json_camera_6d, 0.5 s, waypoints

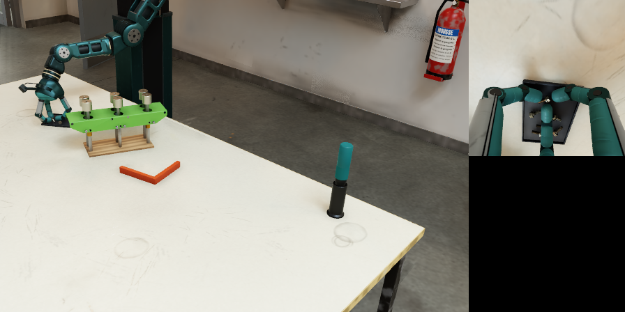R -650 -127 1920, -5 88 47, 48 -39 79, 18, tips 0 -17 136, 15 9 137, -15 9 136. Base. Camera 1572, 5 -89 -46
{"arm": {"position": [-0.650, -0.127, 1.920], "rotation": [-0.877, -0.265, 0.401, 0.478, -0.389, 0.788], "gripper": 0.018, "thumb": [0.000, -0.017, 0.136], "index": [0.015, 0.009, 0.137], "middle": [-0.015, 0.009, 0.136]}, "base": [0.000, 0.000, 0.000]}

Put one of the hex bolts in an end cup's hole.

{"arm": {"position": [-0.651, -0.121, 1.923], "rotation": [-0.877, -0.265, 0.401, 0.478, -0.389, 0.788], "gripper": 0.018, "thumb": [0.000, -0.017, 0.136], "index": [0.015, 0.008, 0.137], "middle": [-0.014, 0.008, 0.136]}, "base": [0.000, 0.000, 0.000]}
